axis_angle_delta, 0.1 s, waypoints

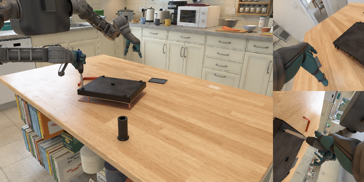R 479 -16 211, 31 89 -33, -95 32 -3, 0, tips 65 96 78, 21 32 75, 5 29 62, -11 30 63. L 471 329 189, 0 0 -100, -98 -18 0, 72, tips 15 13 123, 15 -106 124, 6 -44 75, -10 -40 66. Base. Camera 1432 -708 521, -62 69 -38, 75 67 -1

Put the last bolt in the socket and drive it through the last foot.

right position: 0.1 0.0 -0.2; rotation: -0.19 0.98 -0.04 0.6; thumb: -0.1 -0.1 0.2; index: 0.0 0.1 -0.5; middle: 0.0 0.4 -0.4; ring: 0.0 0.3 -0.4
left position: 0.0 0.0 0.0; gripper: 7.2; thumb: 0.0 0.0 0.1; index: 0.0 0.0 0.0; middle: 0.0 0.0 0.0; ring: 0.0 0.0 0.0
base: 0.0 0.0 0.0
